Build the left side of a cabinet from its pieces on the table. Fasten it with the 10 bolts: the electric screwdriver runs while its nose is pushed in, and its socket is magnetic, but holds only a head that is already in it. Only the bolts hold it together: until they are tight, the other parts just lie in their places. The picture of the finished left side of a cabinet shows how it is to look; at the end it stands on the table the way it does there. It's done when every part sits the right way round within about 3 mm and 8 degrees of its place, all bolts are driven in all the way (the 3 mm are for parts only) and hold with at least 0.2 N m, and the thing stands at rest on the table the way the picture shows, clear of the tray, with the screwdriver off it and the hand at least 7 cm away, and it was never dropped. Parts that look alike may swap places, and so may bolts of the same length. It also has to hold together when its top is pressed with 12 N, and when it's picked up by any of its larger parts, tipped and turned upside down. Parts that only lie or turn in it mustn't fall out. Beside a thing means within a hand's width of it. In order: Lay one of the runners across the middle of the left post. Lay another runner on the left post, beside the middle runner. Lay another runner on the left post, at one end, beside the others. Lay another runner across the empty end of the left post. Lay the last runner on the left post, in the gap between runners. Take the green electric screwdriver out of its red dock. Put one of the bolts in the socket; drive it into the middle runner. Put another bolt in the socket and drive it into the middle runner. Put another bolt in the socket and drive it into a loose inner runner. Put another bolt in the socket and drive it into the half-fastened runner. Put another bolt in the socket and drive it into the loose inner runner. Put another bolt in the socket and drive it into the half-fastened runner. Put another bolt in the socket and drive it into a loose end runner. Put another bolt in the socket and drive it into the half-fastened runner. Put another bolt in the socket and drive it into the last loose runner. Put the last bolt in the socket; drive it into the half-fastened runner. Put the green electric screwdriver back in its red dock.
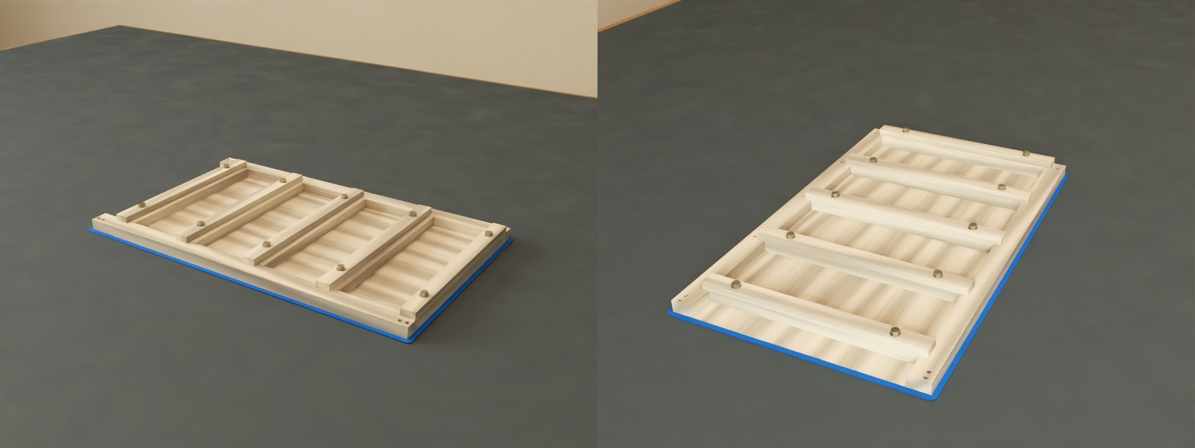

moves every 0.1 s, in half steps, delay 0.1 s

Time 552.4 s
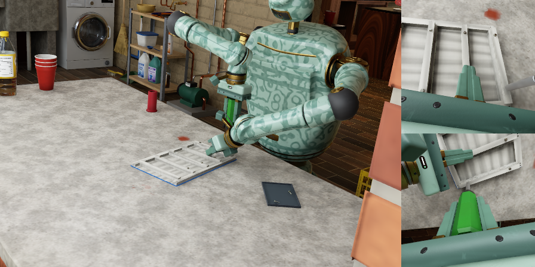C520 R540629651500600502431499573031e489560701 L521657642452565559578500563000e608589584

hold
R500506502
hold
hold
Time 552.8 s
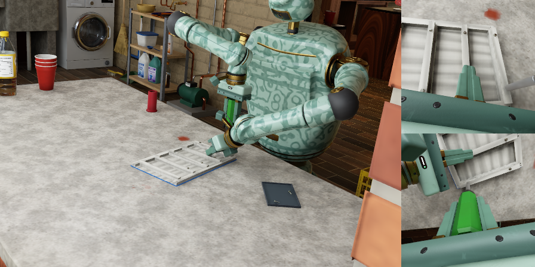C520 R540629651500600502431499572031e489560701 L521657642452565559578500563000e608589584

hold
hold
hold
Re504494498
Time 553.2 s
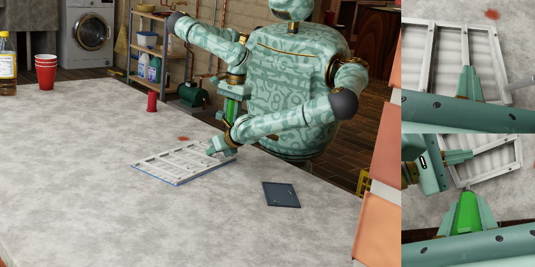C520 R540629651500600502431499573031e489560701 L521657642452565559578500563000e608589584

hold
R500506500
hold
R500508502
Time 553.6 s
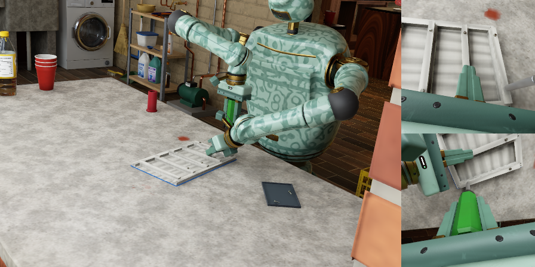C520 R540629651500600502431498573031e489558701 L521657642452565559578500563000e608589584

hold
hold
hold
R498508500
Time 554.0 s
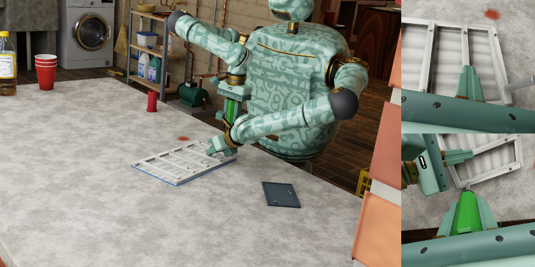C520 R540629651500600502431499572031e489559701 L521657642452565559578500563000e608589584

hold
hold
R500508502
hold
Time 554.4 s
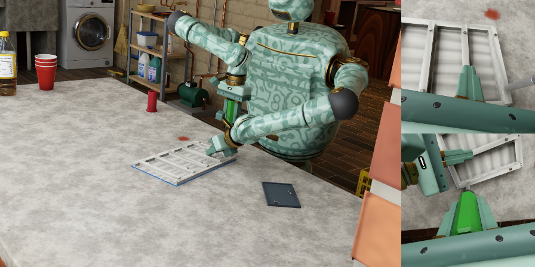C520 R540630651500600502431499573031e489559701 L521657642452565559578500563000e608589584

hold
hold
hold
R500508500
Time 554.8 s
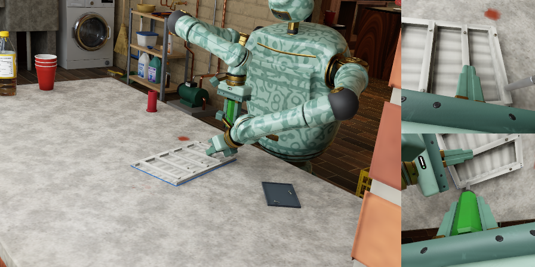C520 R540630651500600502431499572031e489559701 L521657642452565559578500563000e608589584

hold
R500508502
hold
hold
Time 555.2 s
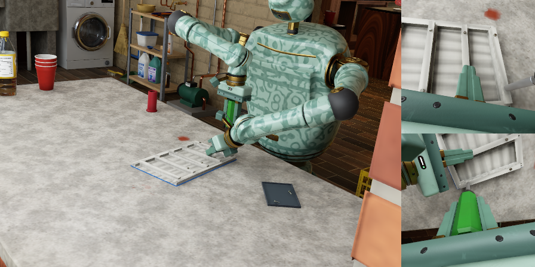C520 R540630651500600501431499572031e489559701 L521657642452565559578500563000e608589584

hold
R498508500
hold
R500508502
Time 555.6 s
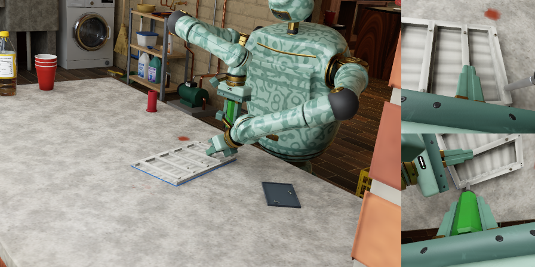C520 R540630651500600502431499572031e489559701 L521657642452565559578500563000e608589584

R500508502
hold
hold
hold
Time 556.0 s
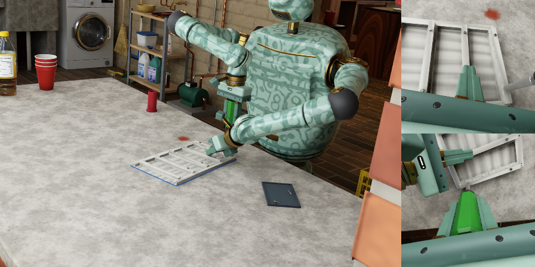C520 R540630651500600502431499572031e489559701 L521657642452565559578500563000e608589584

hold
hold
R500510500
hold
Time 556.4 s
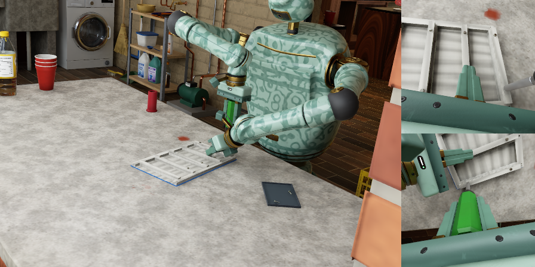C520 R540630651500600502431499572031e489559701 L521657642452565559578500563000e608589584

R500508502
hold
hold
hold
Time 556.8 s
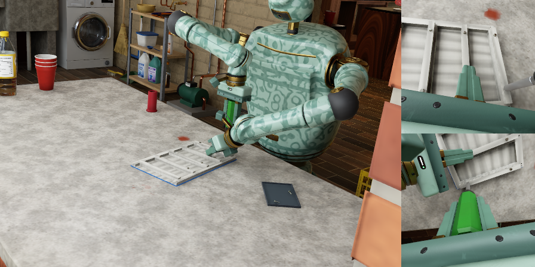C520 R540630651500600501431499572031e489559701 L521657642452565559578500563000e608589584

hold
hold
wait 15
Re504492498
Le496496502
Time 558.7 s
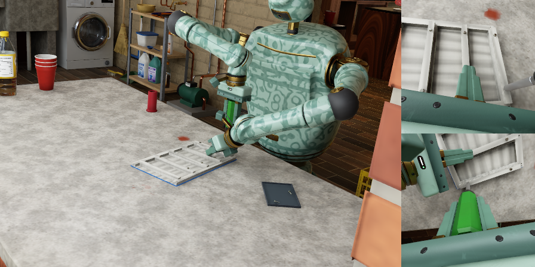C520 R540630651500600501431499573031e490558701 L521657642452565559578500563000e608589584

R500510500
hold
hold
hold
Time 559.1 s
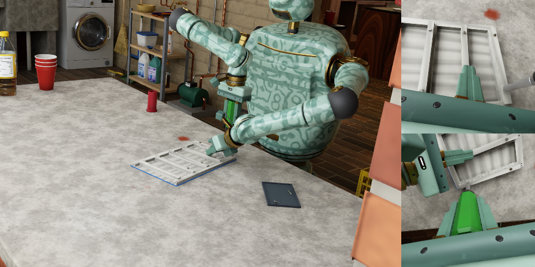C520 R540630651500600502431498573031e490557701 L521657642452565559578499563000e608589584

hold
hold
hold
hold
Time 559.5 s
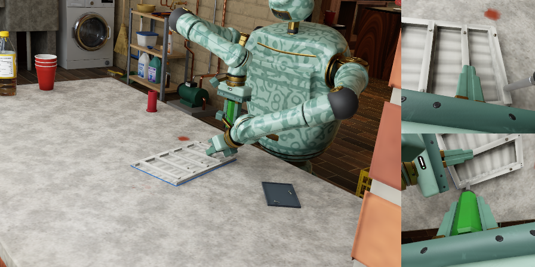C520 R540630651500600502431499573031e490557701 L521657642452565559578499563000e608589584

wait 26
R500502502
R500488502
R500470500
R498450500
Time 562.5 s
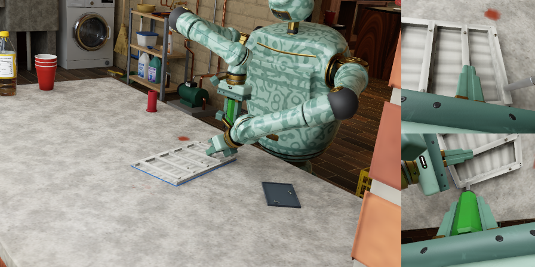C520 R540627651500600502431499572031e490555701 L521657642452565559578499563000e608589584

R494436502
R488436509
R473442519 L502500500
R450450535 L502488500
